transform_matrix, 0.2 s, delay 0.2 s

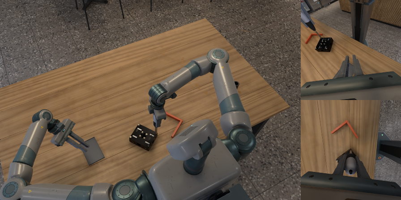R 438 -68 184, 0 0 -100, -99 16 0, 35. L 464 322 182, -49 -47 -73, -71 71 2, 15. Base. Camera -162 278 1403, 50 -26 -83, -45 -90 1
right matrix: -0.163 -0.987 0.000 0.438 -0.987 0.163 -0.002 -0.068 0.002 -0.001 -1.000 0.184; gripper: 0.035
left matrix: -0.508 -0.705 -0.494 0.464 -0.524 0.708 -0.473 0.322 0.684 0.019 -0.730 0.182; gripper: 0.015
base: 0.000 0.000 0.000

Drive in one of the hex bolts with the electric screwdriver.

right matrix: -0.163 -0.987 -0.003 0.437 -0.987 0.163 0.000 -0.068 0.000 0.003 -1.000 0.179; gripper: 0.025
left matrix: -0.508 -0.705 -0.494 0.465 -0.525 0.709 -0.472 0.322 0.683 0.020 -0.730 0.182
